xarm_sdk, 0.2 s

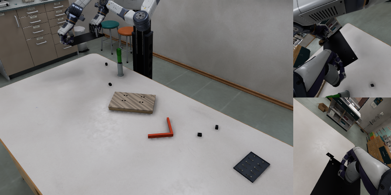R 615 -174 282, 0 0 -100, 93 -36 0, 0, tips 18 39 105, 19 51 107, 7 45 63, -10 43 56, -22 42 51. L 379 -124 282, 0 0 -100, -93 36 0, 0, tips 18 -39 105, 19 -52 107, 7 -45 63, -10 -43 56, -22 -42 51. Base. Camera 1632 866 856, -73 -35 -59, -43 90 0
right.set_servo_cartesian([615.3, -174.1, 281.9, 179.8, -0.1, 69.0])
right.set_gripper_position(0)
right.move_thumb(17.9, 38.9, 105.4)
right.move_index(19.3, 51.4, 107.5)
right.move_middle(6.9, 45.0, 62.9)
right.move_ring(-9.8, 43.4, 55.6)
right.move_little(-21.9, 41.6, 50.6)
left.set_servo_cartesian([379.4, -123.8, 282.3, 179.9, 0.1, -110.9])
left.set_gripper_position(0)
left.move_thumb(17.9, -39.4, 105.3)
left.move_index(19.5, -51.6, 107.2)
left.move_middle(6.8, -44.8, 62.8)
left.move_ring(-10.4, -42.7, 55.7)
left.move_little(-21.7, -41.7, 50.6)
base.move(0.0, 0.0, 0.0)

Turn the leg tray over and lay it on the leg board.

right.set_servo_cartesian([615.8, -173.5, 282.4, 179.8, 0.0, 69.0])
right.move_thumb(19.8, 52.8, 97.2)
right.move_index(22.2, 38.4, 97.5)
right.move_ring(-9.9, 43.6, 55.6)
right.move_little(-21.8, 41.6, 50.6)
left.set_servo_cartesian([380.1, -123.2, 282.8, 179.9, 0.0, -110.9])
left.move_thumb(19.1, -51.6, 98.1)
left.move_index(22.2, -38.6, 96.3)
left.move_ring(-10.7, -43.0, 55.3)
left.move_little(-21.0, -41.1, 51.2)
base.move(14.4, 46.8, -1.4)
